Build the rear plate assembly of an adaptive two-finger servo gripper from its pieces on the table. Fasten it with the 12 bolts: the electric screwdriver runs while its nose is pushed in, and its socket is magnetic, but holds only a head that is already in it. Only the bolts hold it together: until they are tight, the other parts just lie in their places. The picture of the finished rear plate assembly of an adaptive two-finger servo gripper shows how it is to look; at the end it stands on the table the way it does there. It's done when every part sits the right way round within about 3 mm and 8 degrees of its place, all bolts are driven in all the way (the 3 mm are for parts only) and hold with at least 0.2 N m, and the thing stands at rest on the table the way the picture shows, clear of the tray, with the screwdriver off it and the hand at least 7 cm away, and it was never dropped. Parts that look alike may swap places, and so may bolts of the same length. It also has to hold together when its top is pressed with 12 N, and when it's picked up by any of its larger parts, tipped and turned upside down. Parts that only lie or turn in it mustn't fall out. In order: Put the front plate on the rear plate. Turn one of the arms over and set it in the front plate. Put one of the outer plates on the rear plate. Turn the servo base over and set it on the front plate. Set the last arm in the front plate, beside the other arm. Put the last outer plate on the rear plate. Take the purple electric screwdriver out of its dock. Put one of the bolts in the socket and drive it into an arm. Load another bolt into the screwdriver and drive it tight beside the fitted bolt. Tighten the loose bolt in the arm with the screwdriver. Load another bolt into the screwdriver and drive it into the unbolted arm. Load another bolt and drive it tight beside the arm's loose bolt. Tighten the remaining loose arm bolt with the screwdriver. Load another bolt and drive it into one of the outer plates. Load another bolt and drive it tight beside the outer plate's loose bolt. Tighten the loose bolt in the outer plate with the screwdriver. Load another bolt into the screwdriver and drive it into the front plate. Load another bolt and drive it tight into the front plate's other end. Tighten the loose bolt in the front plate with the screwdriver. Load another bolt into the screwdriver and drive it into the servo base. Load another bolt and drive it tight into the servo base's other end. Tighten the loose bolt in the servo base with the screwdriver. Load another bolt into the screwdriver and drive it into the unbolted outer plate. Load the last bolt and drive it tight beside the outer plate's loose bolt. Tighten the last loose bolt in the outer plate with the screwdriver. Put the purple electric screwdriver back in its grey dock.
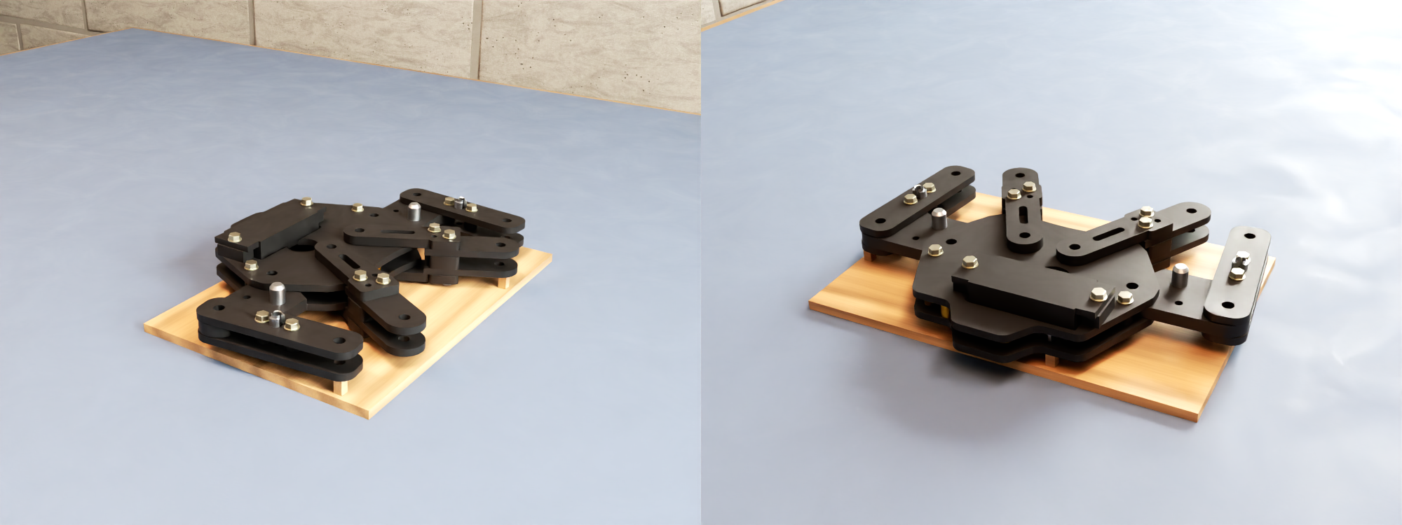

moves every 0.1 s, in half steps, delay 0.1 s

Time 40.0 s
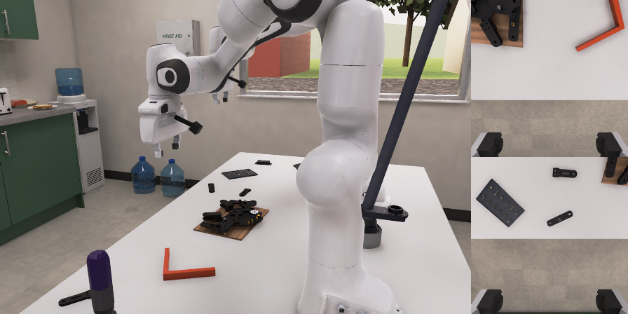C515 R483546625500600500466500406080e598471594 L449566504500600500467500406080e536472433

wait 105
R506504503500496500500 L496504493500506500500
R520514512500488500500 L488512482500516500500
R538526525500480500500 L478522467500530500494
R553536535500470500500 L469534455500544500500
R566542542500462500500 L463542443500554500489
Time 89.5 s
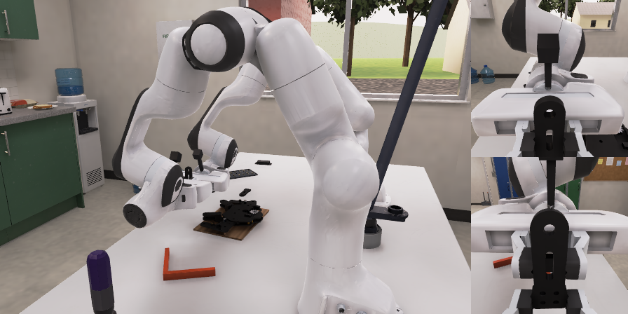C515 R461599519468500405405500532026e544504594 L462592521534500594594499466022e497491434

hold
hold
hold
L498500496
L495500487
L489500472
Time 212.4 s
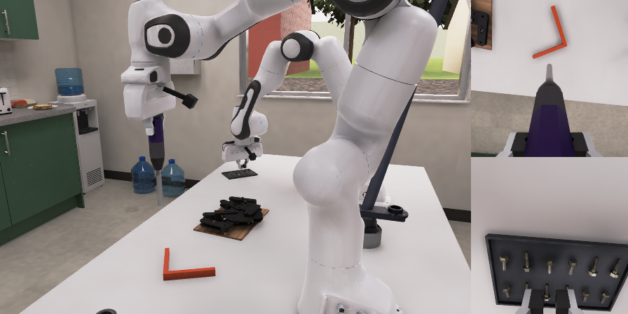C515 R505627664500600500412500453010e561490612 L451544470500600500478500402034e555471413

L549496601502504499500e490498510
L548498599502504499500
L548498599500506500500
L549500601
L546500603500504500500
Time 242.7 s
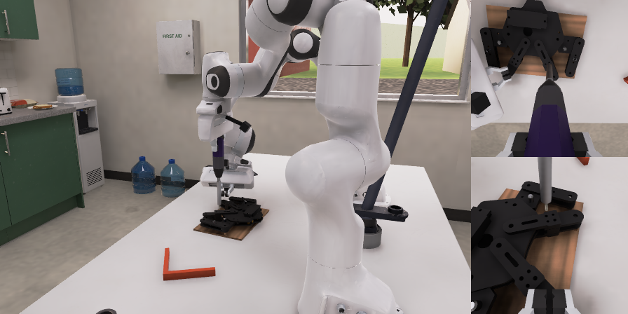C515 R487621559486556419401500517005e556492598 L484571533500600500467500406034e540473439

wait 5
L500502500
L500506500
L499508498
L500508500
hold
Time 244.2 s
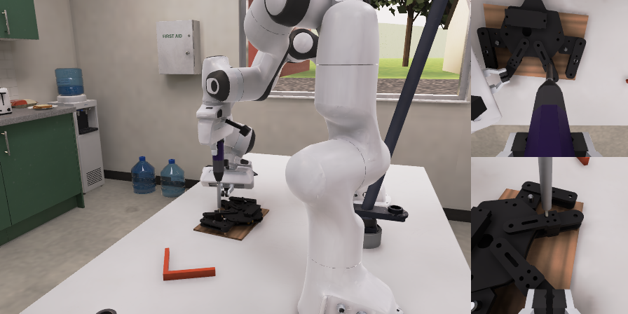C515 R487621559486556419401500517005e556492598 L484574533500600500467500406034e539473440

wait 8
L500500500
L500494500
L502492499
hold
hold
L501500502
L501504502
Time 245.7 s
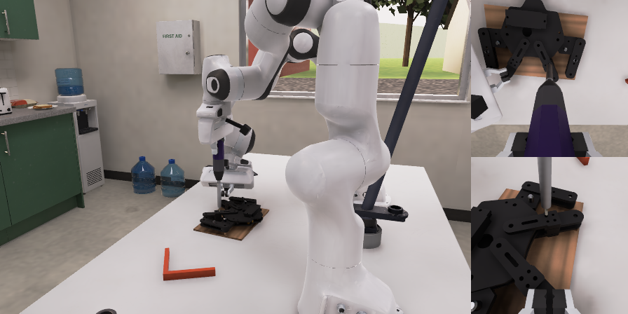C515 R487621559486556419401500517005e556492598 L484573533500600500467500406034e539473439

L500508500
hold
L500500500
L500498500
hold
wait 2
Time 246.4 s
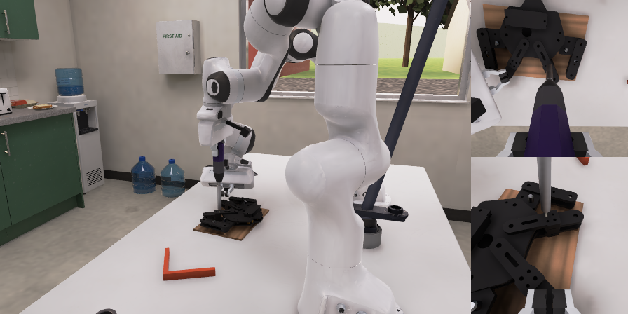C515 R487621559486556419401500517005e556492598 L484575533500600500467500406034e539473440

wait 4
L502498499
hold
L500500500
L500504500
L500508500
L500508500
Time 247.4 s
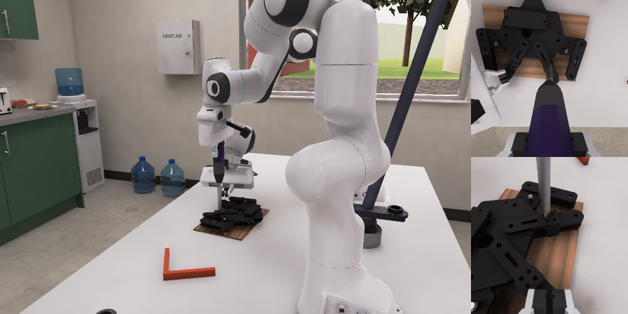C515 R487621559486556419401500517005e556492598 L484576533500600500467500406034e539473440

hold
hold
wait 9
R500504500504500498500 L500504500
R500508500510500497500 L500508500
R500510500514500497500 L500510500
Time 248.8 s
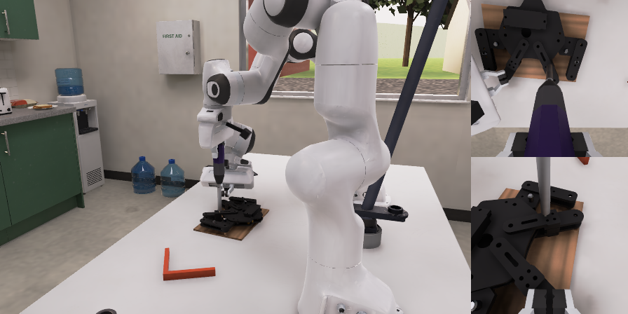C515 R487621559486557419401500517005e556492598 L484576533500600500467500406034e538473441

R500510500512500498500 L500510500
R500510500509500500500
R500510500
R499508498
R500506500
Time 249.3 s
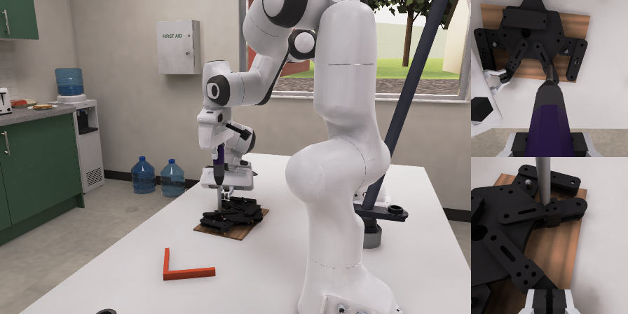C515 R487624559487564424401500517005e556492596 L484577533500600500467500406034e538474441

hold
R500502500
hold
R500502500
R500502500
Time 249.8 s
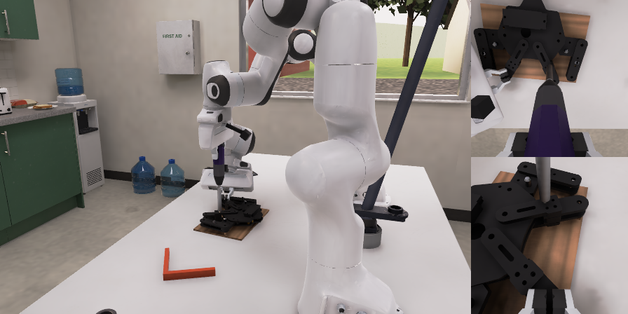C515 R487625559487564424401500517005e555492596 L484577533500600500467500406034e538474441

hold
R500502500
L500506500
R500504500
hold
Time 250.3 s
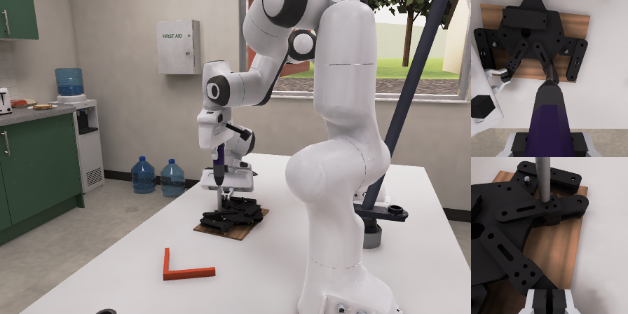C515 R487625559487564424401500517005e555492596 L484577533500600500467500406034e538474441

R502506499
hold
hold
hold
hold
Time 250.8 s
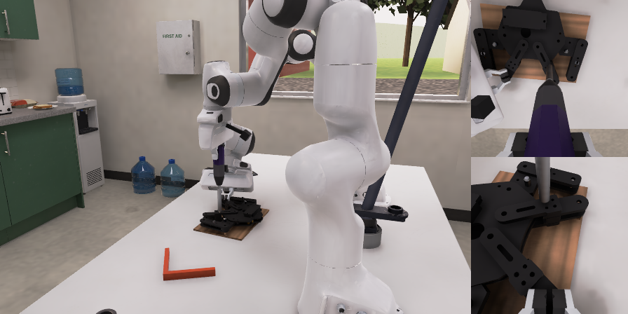C515 R487625559487564424401500517005e555493596 L484577533500600500467500406034e538474441

hold
hold
hold
hold
hold
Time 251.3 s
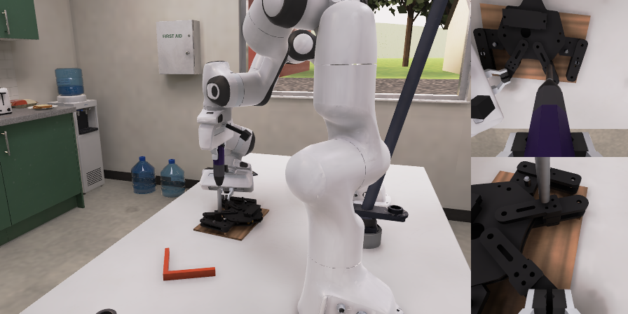C515 R487625559487564424401500517005e555493596 L484578533500600500467500406034e538474441

hold
hold
hold
hold
hold
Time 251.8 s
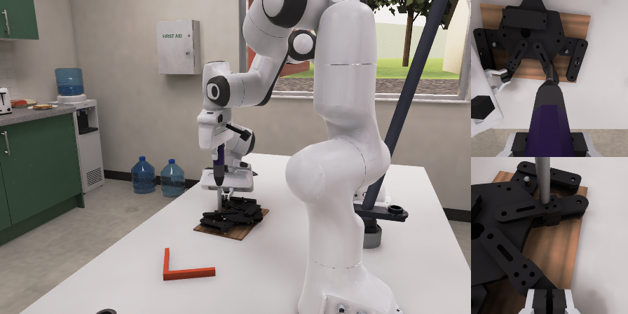C515 R487625559487564424401500517005e555493596 L484578533500600500467500406034e538474441

hold
hold
hold
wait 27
L500498500
L500492500
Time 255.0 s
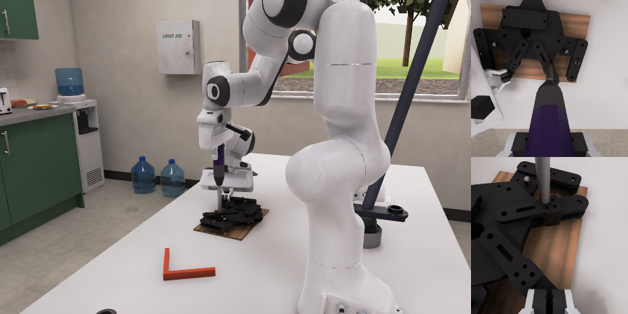C515 R487625559487564424401500517005e555493596 L484578533500600500467500406034e538474441

L500486500
L500476500
L500464500
L500458500
R503488505 L500452500
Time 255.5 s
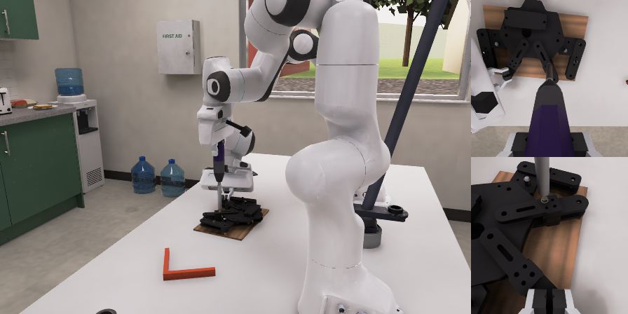C515 R487625559487564424401500517005e555493596 L484573533500600500467500406034e540473439

R504468512502500499500 L501448502
R500450530505498502500 L501444506
R502450546509494504500 L500444513
R500464577517490507500 L501448520
R500482602524486507500 L503452528
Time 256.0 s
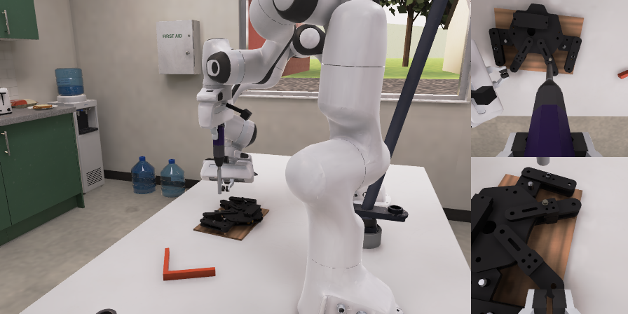C515 R488617565487567427401498515005e562487596 L484560534500600500467500406034e542472436

R501494617527486508500 L501462536
R503500616528484510500 L498468544
R503502616530482509500 L498476547
R504504618531482506503 L500482550
R503502616531482506500 L500490552
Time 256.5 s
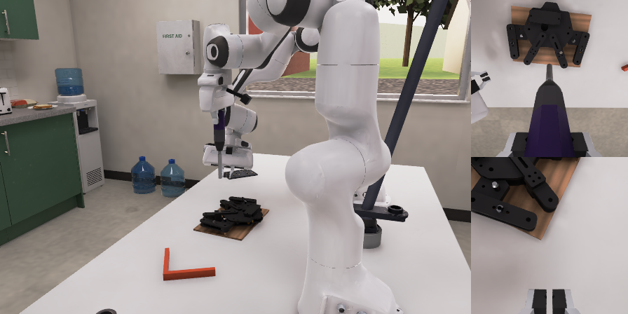C515 R488614595490582443401488499005e567484600 L484550544500600500467500406034e540473441

R500502615531480506500 L500496552
R500502615530480505500 L501498554
R503504616529480503503 L501500554
R504504618529480503500 L500498552
R505504615529480503500 L500498547
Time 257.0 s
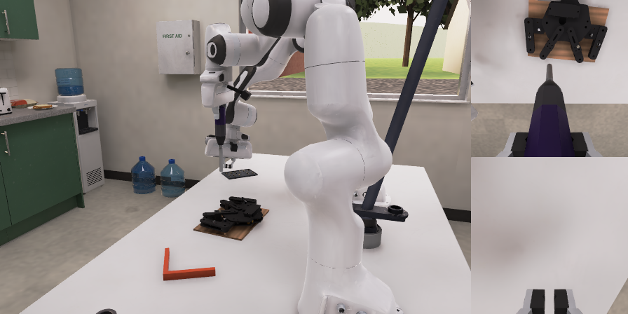C515 R489615626494594465404486477008e567484605 L485550558500600500467500406034e534477451

R503504616530480502500 L503498539
R504506618530480500500e479518511 L503500530
R504512614527480499500 L501498522
R503520603526480498500 L500498518
R500532577521484498500 L500496513
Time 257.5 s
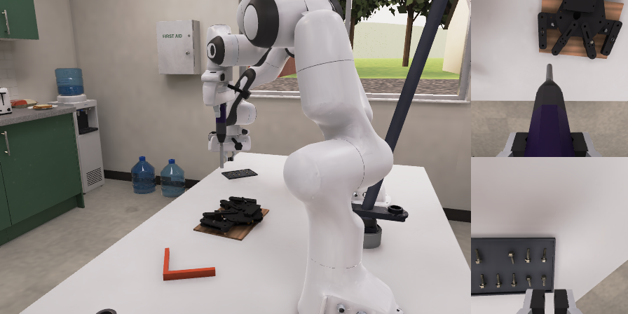C515 R491616657498599489410493456008e563488609 L485550568500600500467500406034e530482458

R501540549513490500500 L500498509e505504509
R500540525507496501500
R499534512504500500500
R496526500
R499520498
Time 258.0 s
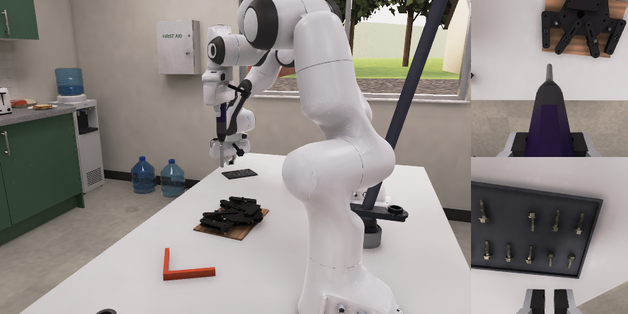C515 R491625669500600500414500449008e556495613 L485550570500600500467500406034e530483460

hold
R502504499
hold
hold
hold
hold
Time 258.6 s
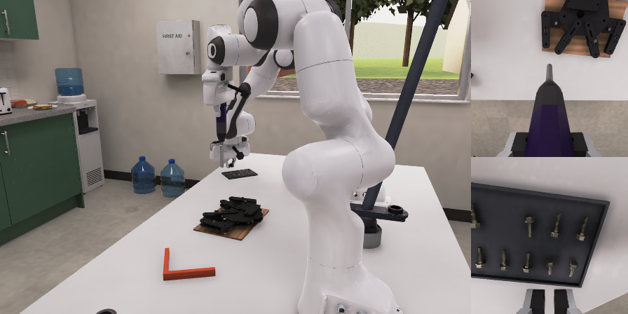C515 R491628669500600500414500449008e554497613 L485550570500600500467500406034e530483460

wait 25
R500502500
R500510500500502500500
R500520500500504500500
R500524500500504500500
R498520501
R500514500500502500500
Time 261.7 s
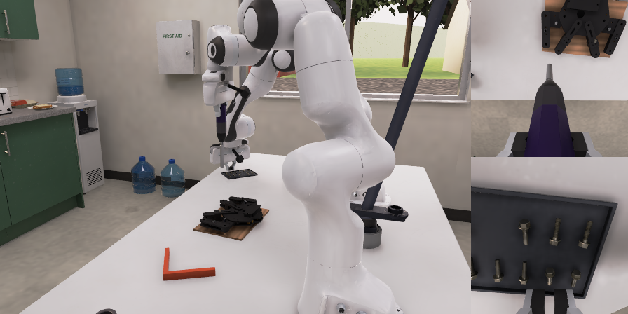C515 R491632669500600500413500451008e553499614 L485550570500600500467500406034e530483460

R500512500
R498508501
R500506500
R500504500
R500506500
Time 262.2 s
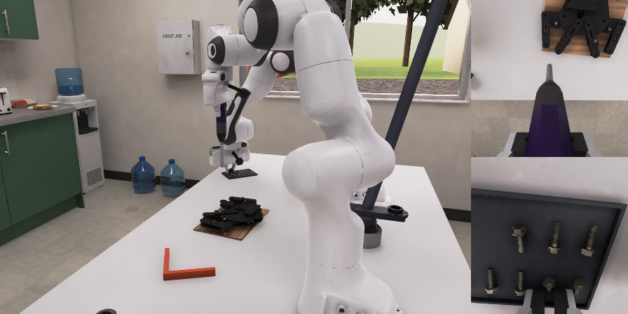C515 R491634669500600500413500452008e551501615 L485550570500600500467500406034e530483460

hold
R500502500
R500502500500500500497
hold
hold
hold
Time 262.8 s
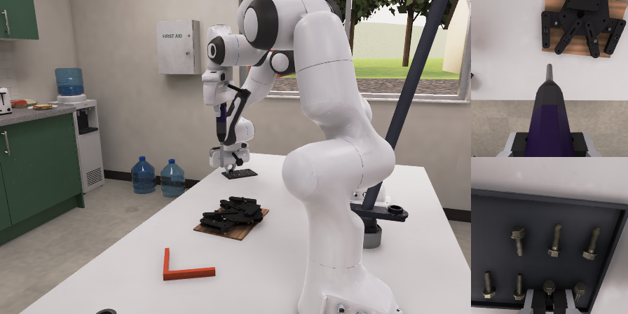C515 R490635669500600500413500452003e551502615 L485550570500600500467500406034e530483460

hold
hold
R500500500500500500497
hold
hold
R500500500500500500504
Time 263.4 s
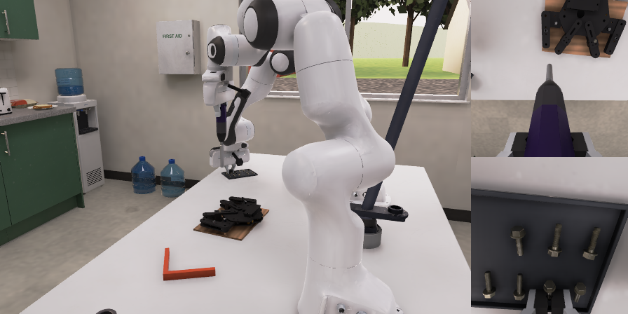C515 R490635669500600500413500452003e551502615 L485550570500600500467500406034e530483460

hold
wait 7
R500500500500500500490
R500490500
R503474501
R500452500
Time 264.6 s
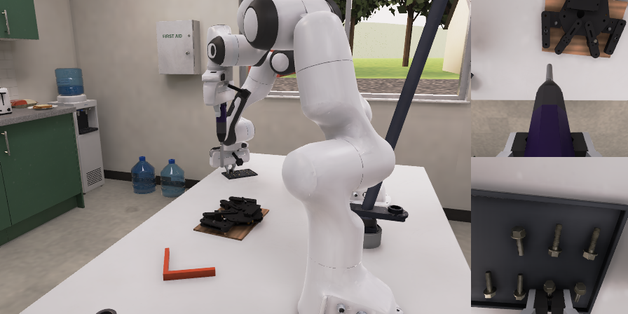C515 R491634669500600500413500452003e551501615 L485550570500600500467500406034e530483460

R500434500
R500422487494504501500
R502422470484510504500
R502436453476514506500
R504460444470516507500
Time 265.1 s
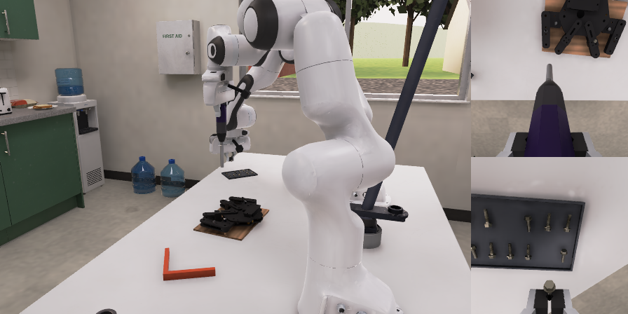C515 R491617666498600495411496455003e561491611 L485550570500600500467500406034e530483460

R502480440467518506500
R502488440465520507500
R502488440464520505500
R502486440464518505500
R501488438465518503500
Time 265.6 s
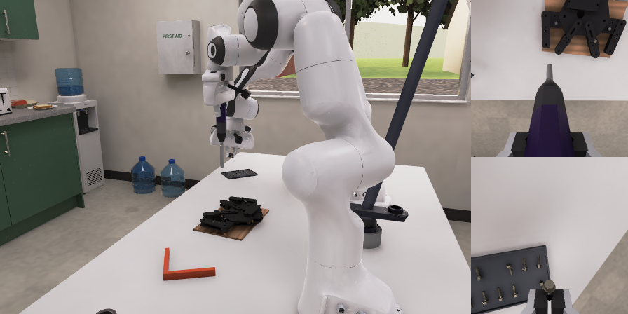C515 R491610651488594469405480475003e568485611 L485550570500600500467500406034e530483460

R502490440464518501500
R502492440464516501500
R504494439462516502500
R503494437462514500500
R503496442462514497500
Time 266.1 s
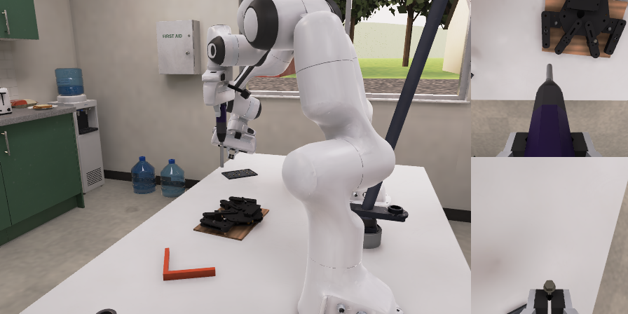C515 R492607634479580443404473498003e571484612 L485550570500600500467500406034e530483460

R503498442462514497500
R504498439462514497500
R503500442461512496500
R500500441461510496500
R503500442461510496500
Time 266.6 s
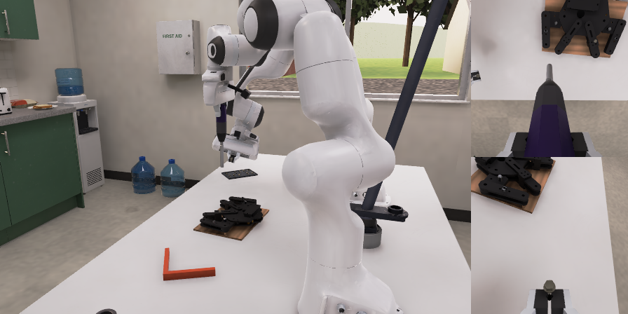C515 R493606618472558423404478518003e570485614 L485550570500600500467500406034e530483460

R503500442461510496500
R504500439460508494500 L504496512
R501500434462506493500 L508496528
R498498433467506493500 L514498540
R496498437472504494500 L516500546
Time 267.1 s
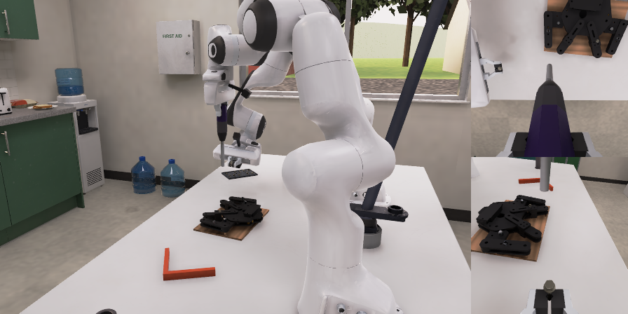C515 R493606602468530410405492531003e566489617 L486549573500600500467500406034e530484462

R493496445481502499500 L516500543
R492498455490500498500 L512500535
R492498468 L507498526
R495500478 L509498520
R496498484 L506496515
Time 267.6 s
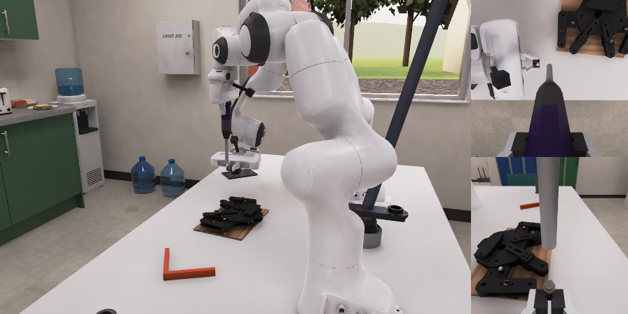C515 R491605588467517407406500533003e562491616 L489550583500600500467500406034e528490470

R497498486 L503496510
L501498506
R499500498
hold
hold
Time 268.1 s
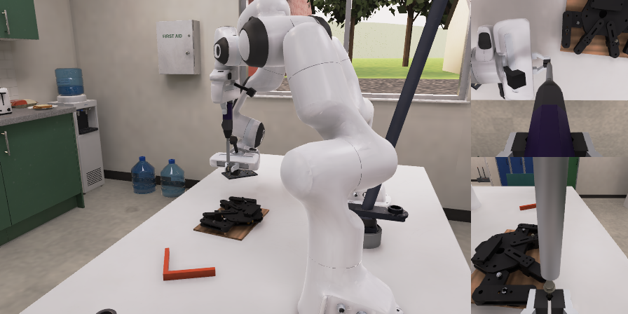C515 R490605585467517407406500534003e562491615 L490550585500600500467500406034e528491472

hold
hold
L500496500
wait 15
L500498500
L500504500
L500512500
L500514500
L498510501
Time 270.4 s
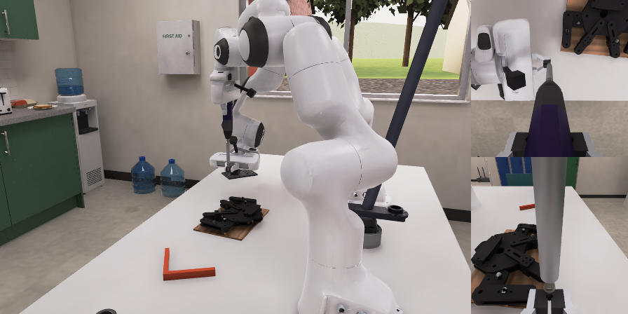C515 R490605585467517407406500534003e562491615 L490551585500600500467500406034e528491472

L498504501
L500504500
L502504499
R500498500498500501500 L500506500
L500508500
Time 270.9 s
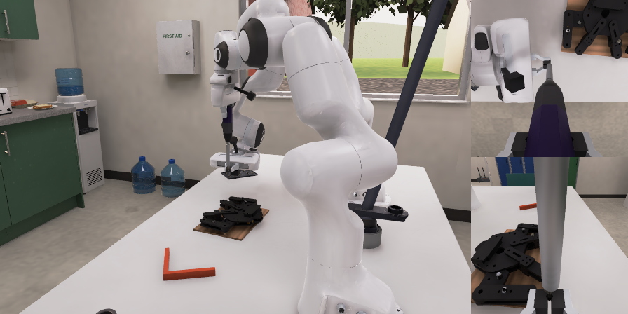C515 R491605585467518407406500534003e562491615 L490553586500600500467500406034e527491472

L500510500
R499496498 L499510498
L500512500
hold
L500510500
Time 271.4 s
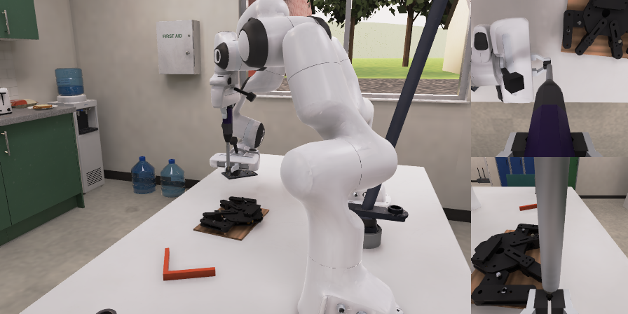C515 R490605585467517407406500534003e562491615 L490554586500600500467500406034e527492472

hold
hold
hold
hold
hold
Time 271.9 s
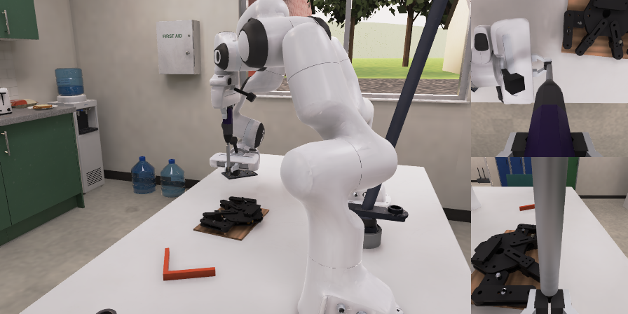C515 R490605585467517407406500534002e562491615 L490554586501600500467500406034e527492472

hold
hold
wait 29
R500500500500500500514 L500502500
R500500500500500500508 L500500500
R500498500 L499496498
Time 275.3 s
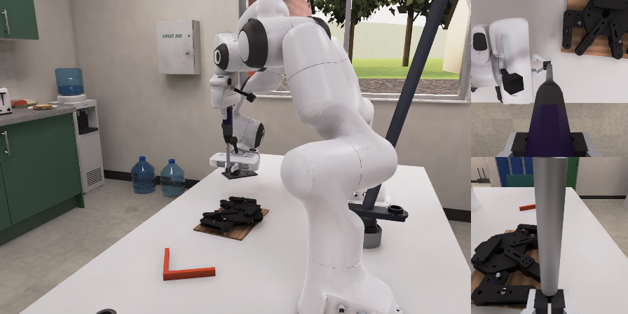C515 R490605585467517407406500534003e562491615 L490554586500600500467500406034e527492472

L502490499
R501502502502500499500 L499478498
R506506506504500498500 L500468496
R506508499509500495500 L497462481
R503512485515500494500 L492466455
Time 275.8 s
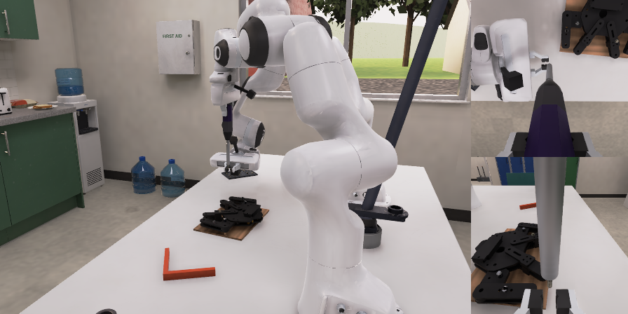C515 R491605586467519408406500534011e562491615 L490551584500600500467500406034e528491471

R500516466521500493500 L488476427
R499522451527500490500 L486490406
R498524440531500490500 L484500393
R497528436533500489500 L481506388
R495528439528500489503 L482512390
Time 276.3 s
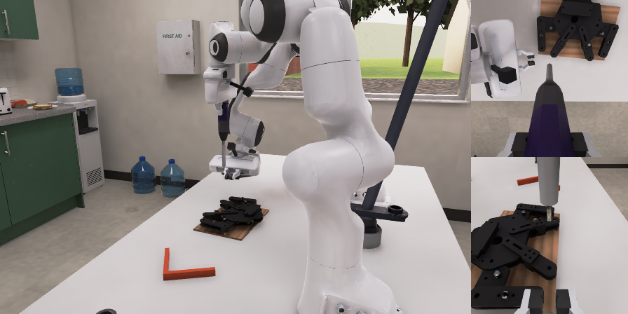C515 R491611574469541414406500533011e564487607 L486548562500600501467501406034e533479455

R496528446523500492500 L483524391
R494528460518502495497 L487540403
R495524469 L490558426498500501500
R496520480504500498500 L493566454
R497516486 L496560475
